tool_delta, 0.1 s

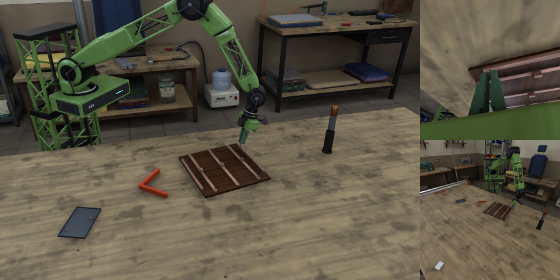R 139 838 1414, -25 97 -8, 40 3 -92, 6. Base. Camera 874, 0 50 87, 100 1 0

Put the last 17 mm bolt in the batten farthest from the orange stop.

R502500505500500500494 B500500500
